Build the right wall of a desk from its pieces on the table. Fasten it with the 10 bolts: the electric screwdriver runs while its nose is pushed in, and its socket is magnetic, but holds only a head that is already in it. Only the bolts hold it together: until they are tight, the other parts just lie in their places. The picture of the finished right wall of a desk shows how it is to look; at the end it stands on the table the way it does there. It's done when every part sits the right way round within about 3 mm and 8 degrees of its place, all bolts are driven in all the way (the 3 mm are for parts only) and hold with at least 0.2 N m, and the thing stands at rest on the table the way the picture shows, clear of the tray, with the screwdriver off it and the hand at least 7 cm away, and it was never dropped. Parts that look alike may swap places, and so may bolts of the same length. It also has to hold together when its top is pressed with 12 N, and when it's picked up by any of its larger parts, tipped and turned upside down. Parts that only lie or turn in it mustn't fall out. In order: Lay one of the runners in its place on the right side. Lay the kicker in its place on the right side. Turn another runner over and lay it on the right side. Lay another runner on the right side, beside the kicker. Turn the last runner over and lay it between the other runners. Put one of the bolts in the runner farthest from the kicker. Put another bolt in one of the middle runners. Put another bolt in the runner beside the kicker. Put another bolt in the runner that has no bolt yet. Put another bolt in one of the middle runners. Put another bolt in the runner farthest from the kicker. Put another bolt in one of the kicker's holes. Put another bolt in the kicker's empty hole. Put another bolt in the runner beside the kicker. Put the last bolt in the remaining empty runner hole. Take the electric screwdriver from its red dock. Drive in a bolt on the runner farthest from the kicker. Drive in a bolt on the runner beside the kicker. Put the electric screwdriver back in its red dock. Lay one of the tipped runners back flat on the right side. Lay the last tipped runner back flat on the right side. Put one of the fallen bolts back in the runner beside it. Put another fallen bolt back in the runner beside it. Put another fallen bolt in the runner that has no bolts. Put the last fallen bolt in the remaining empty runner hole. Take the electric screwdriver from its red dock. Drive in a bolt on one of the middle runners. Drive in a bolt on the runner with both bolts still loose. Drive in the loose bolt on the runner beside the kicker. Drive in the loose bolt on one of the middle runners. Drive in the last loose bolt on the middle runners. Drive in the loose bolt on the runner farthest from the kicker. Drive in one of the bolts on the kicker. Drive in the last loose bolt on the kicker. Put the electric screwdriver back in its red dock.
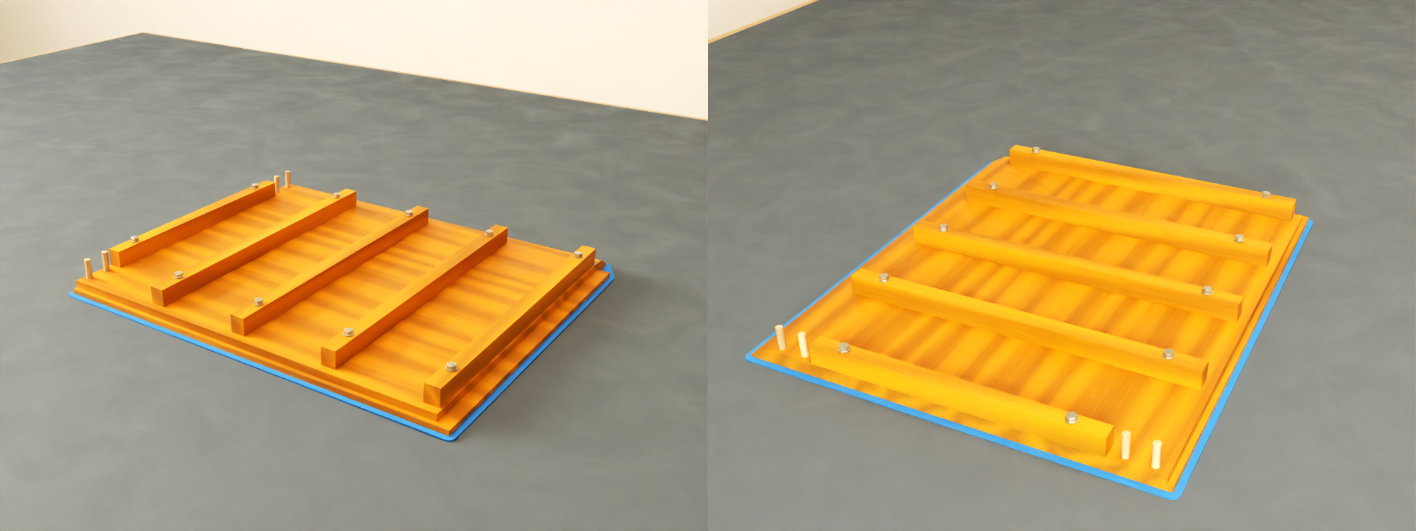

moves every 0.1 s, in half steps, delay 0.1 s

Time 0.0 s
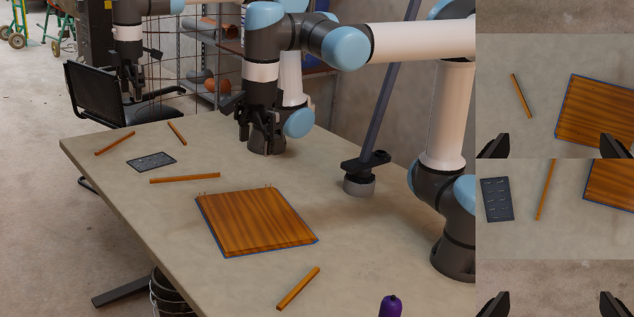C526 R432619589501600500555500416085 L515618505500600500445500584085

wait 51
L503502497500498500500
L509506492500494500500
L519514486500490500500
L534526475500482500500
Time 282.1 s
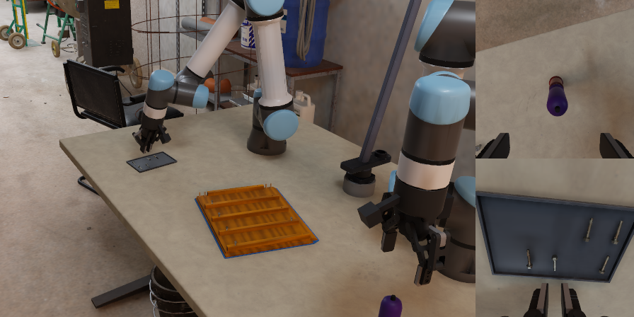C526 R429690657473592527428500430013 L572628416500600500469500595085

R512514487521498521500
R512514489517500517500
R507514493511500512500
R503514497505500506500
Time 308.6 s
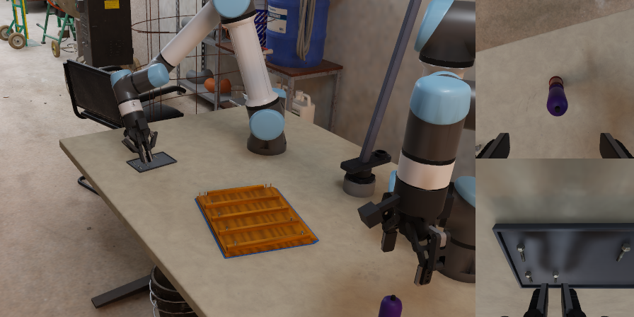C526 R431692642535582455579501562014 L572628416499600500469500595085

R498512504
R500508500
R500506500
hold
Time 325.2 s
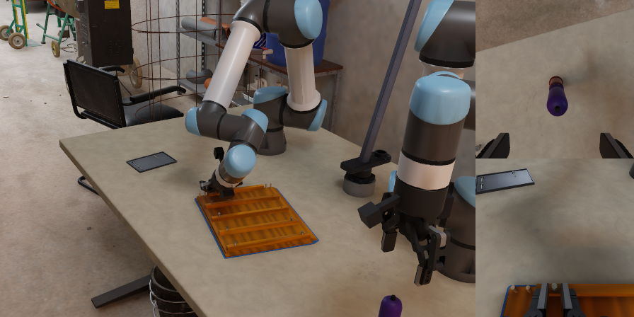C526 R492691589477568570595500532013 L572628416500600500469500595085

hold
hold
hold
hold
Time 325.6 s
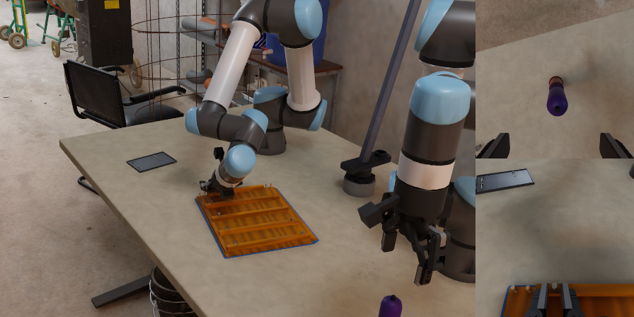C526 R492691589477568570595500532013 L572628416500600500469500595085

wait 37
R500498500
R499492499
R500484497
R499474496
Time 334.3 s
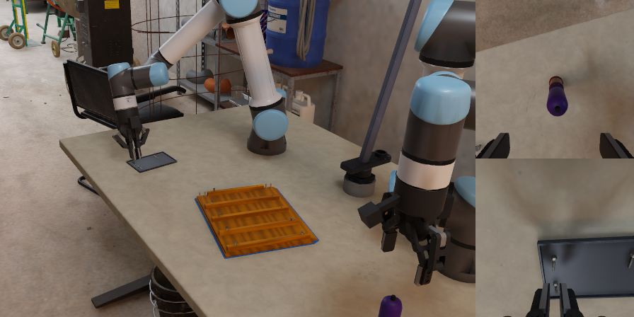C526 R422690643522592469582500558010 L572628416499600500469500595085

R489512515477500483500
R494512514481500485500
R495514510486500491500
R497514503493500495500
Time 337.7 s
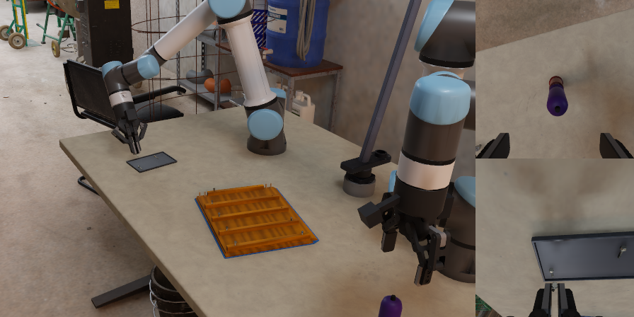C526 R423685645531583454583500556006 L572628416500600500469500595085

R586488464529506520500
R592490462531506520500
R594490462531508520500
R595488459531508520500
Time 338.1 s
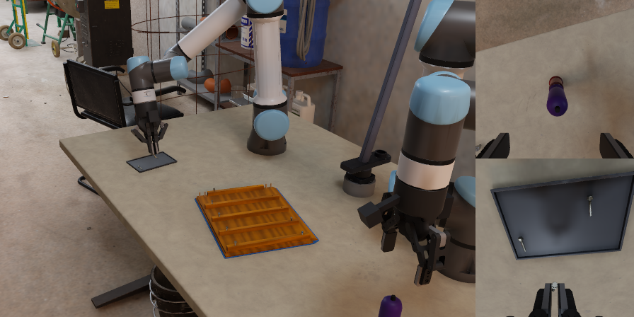C526 R441682637518594472585500553006 L572628416500600500469500595085

R593488457532508517500
R593488455532508517500
R593490457532506517500
R592490459533506516500
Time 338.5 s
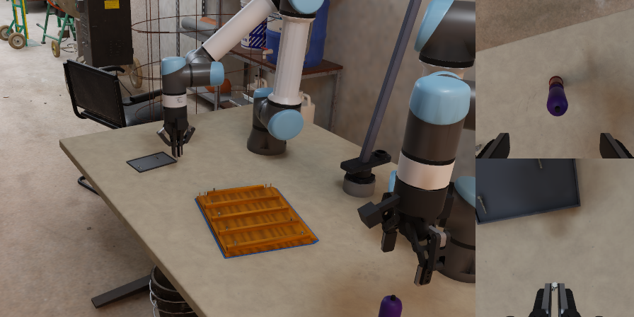C526 R461680628502600495588500547006 L572628416500600500469500595085

R590490460532508515500
R590490460532508515500
R592490459533508513500
R593488457532508512500
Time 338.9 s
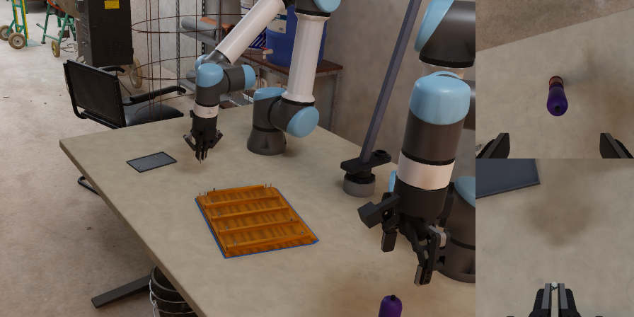C526 R481677619490598520591501542006 L572628416500600500469500595085

R595490459532506512500
R595492459535508512500
R593492460536508511500
R590492463535508509500
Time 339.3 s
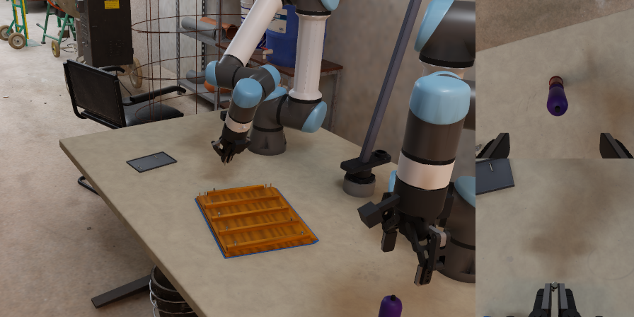C526 R502675610481588544593502538006 L572628416500600500469500595085

R586496464532508509500
R577502466529508506500
R555512475522508504500
R538524482515506502500
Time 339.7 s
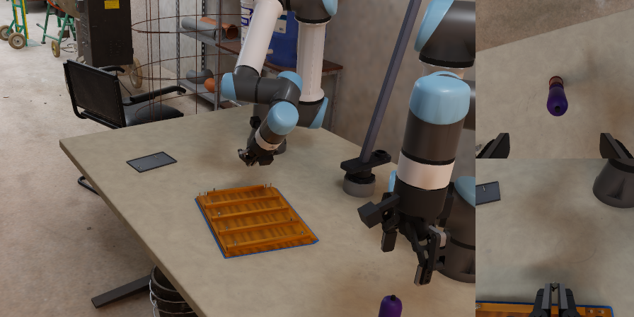C526 R520673602476573564594501534006 L572628416500600500469500595085

R517526493510504499500
R504520499
R500512500
hold
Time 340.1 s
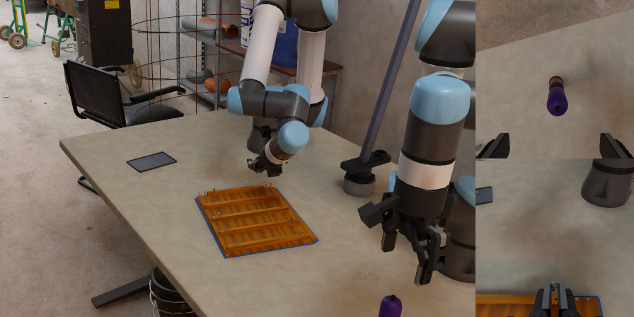C526 R525678600476568570595500532006 L572628416500600500469500595085

hold
hold
hold
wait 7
R501504501
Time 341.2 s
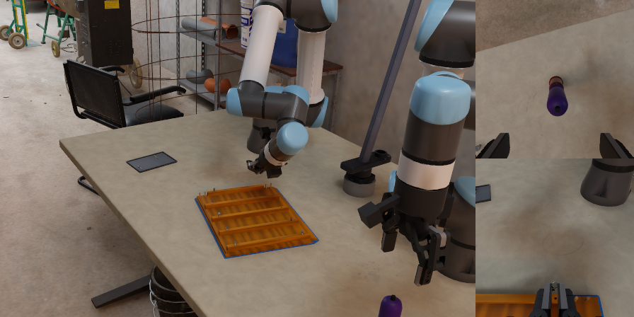C526 R525678600477568570595500531006 L572628416500600500469500595085

R501510501
R503520500
R503530500
R503536500
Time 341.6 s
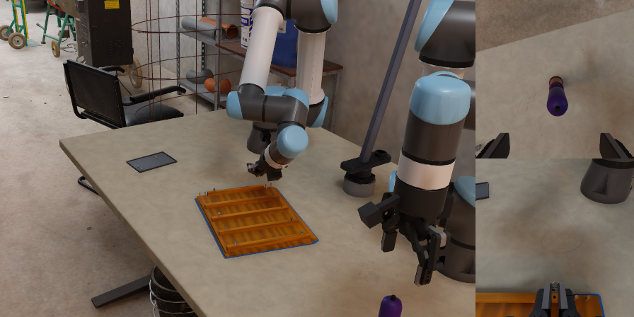C526 R525681600477568570595500531006 L572628416500600500469500595085

R503534500
R503526500
R503518500
R500510500
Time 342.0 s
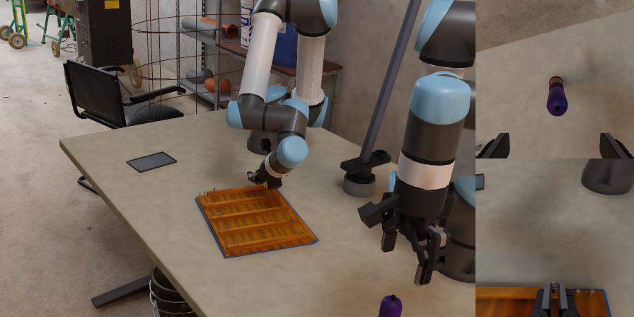C526 R526688600477568570595500531006 L572628416500600500469500595085

R500506500
hold
hold
hold
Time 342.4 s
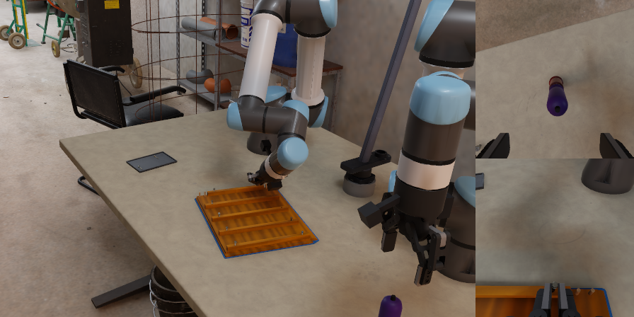C526 R526688600477567570595500531006 L572628416500600500469500595085

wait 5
R500504500
R500502500
R501500499
hold
hold
hold
R501502499
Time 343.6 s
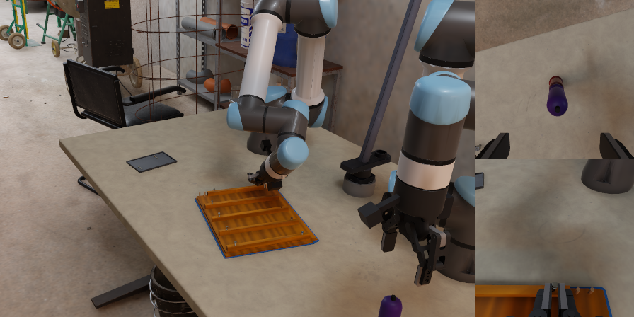C526 R526688600477568570595500531006 L572628416500600500469500595085

R501504499
hold
hold
hold
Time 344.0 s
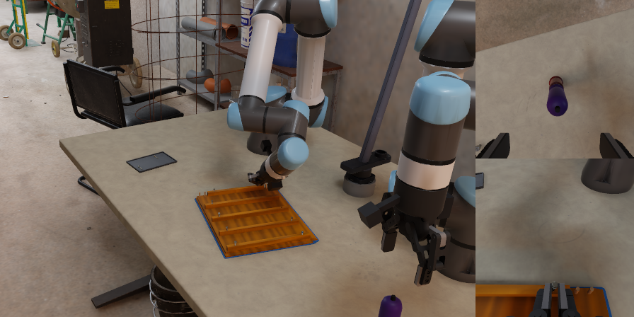C526 R526688600477567570595500531006 L572628416500600500469500595085

hold
hold
hold
hold
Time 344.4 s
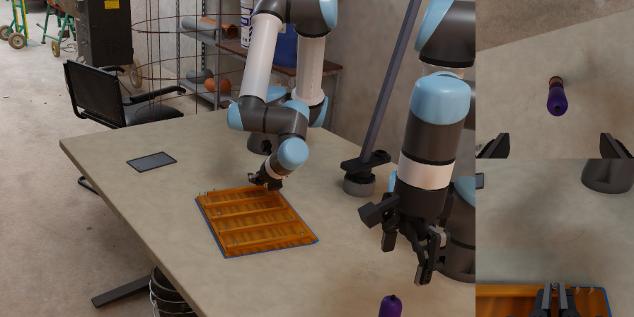C526 R526688600477567570595500531006 L572628416500600500469500595085

hold
R500502500
R500500500
R499498501
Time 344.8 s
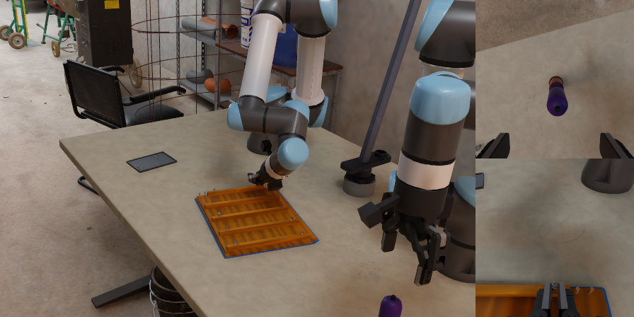C526 R526688600477567570595500531006 L572628416500600500469500595085

R497498500
hold
R499502499
R500504500
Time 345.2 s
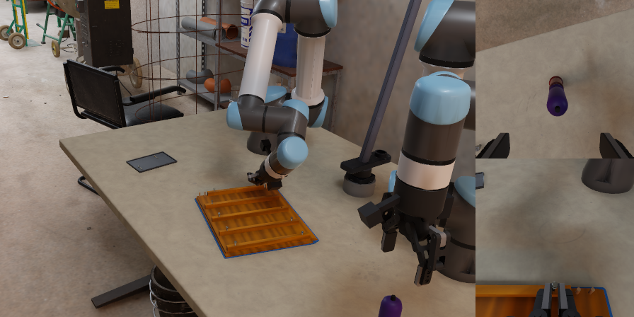C526 R526688600477568570595500531006 L572628416500600500469500595085

R500506500
hold
hold
hold
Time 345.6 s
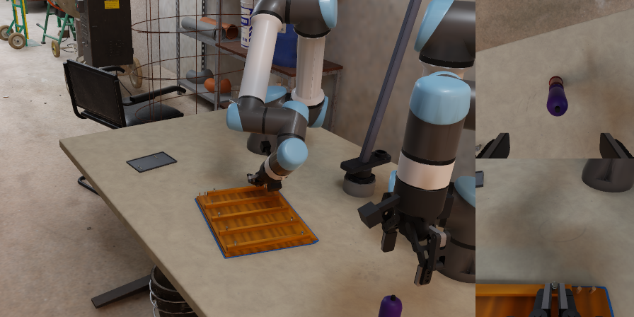C526 R526689600477568570595500531006 L572628416500600500469500595085

hold
hold
hold
R500500500500500500507
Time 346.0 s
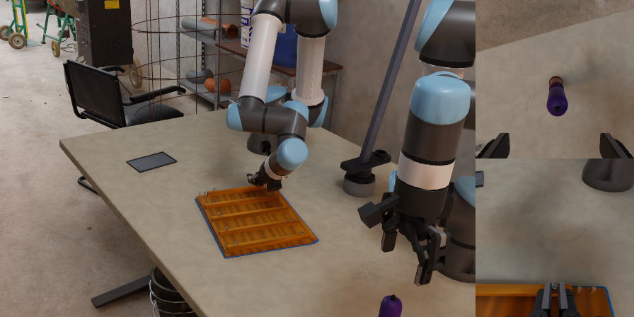C526 R526689600477568570595500531006 L572628416500600500469500595085

hold
hold
hold
hold
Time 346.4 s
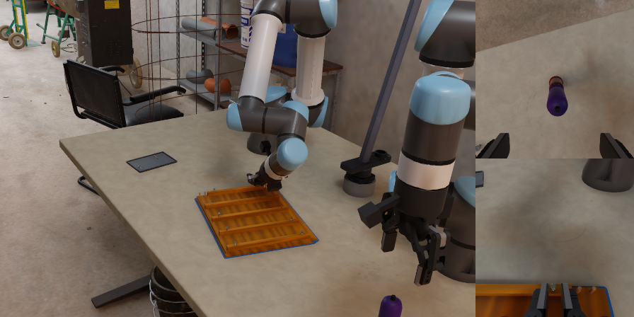C526 R526689600477568570595500531013 L572628416500600500469500595085

hold
hold
hold
hold
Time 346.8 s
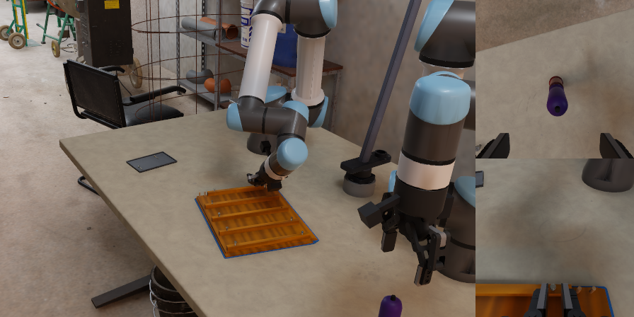C526 R526689600477568570595500531013 L572628416500600500469500595085

hold
hold
hold
hold
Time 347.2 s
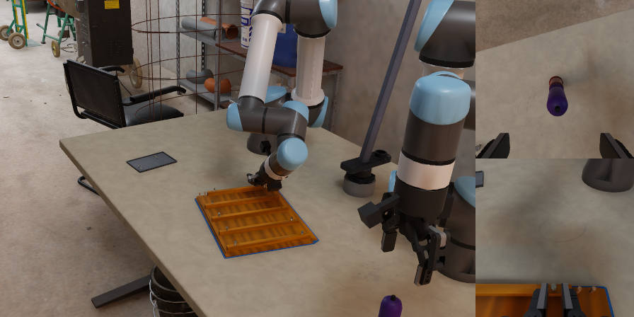C526 R526689600477568570595500531013 L572628416500600500469500595085

hold
hold
hold
hold
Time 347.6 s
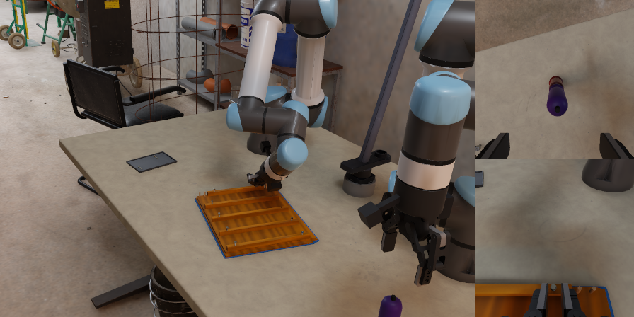C526 R526689600477568570595500531013 L572628416500600500469500595085

hold
hold
R500496500
R500488500
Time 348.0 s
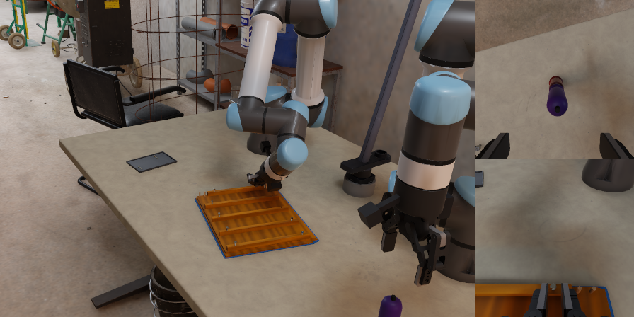C526 R526689600477568570595500531013 L572628416500600500469500595085

R500478497
R498466494499500499500
R486464496496498498500
R467468505492496497500
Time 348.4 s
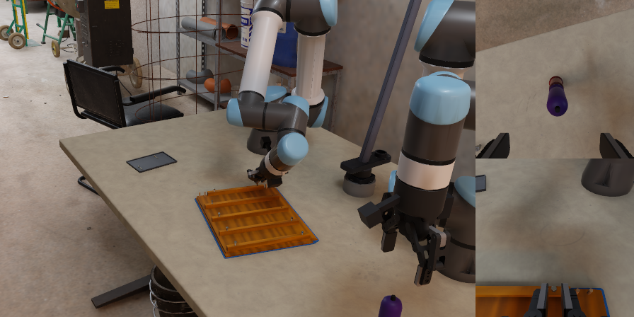C526 R526684599477568569595500531013 L572628416500600500469500595085

R445478514488494495500
R424490522482492495500
R409500527479490494503
R406504530479490492500
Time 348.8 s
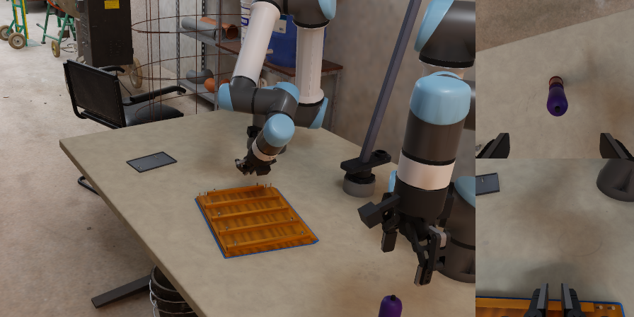C526 R514680602477575562594499535013 L572628416499600500469500595085

R405502531478488490495
R407500531476488492500
R405500531478488493500
R405502528479488492500
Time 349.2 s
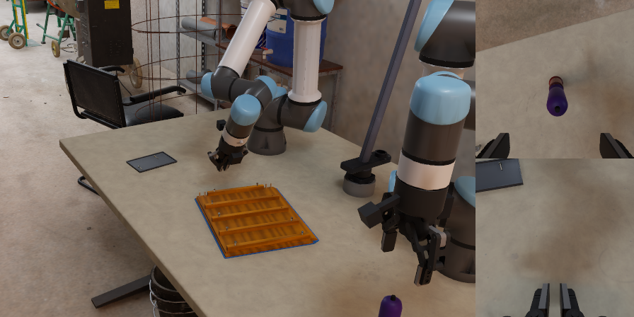C526 R494680609479586546591499542012 L572628416499600500469500595085

R405504528479488492500
R403504530478490490500
R403504530479490489500
R405502528481488490503
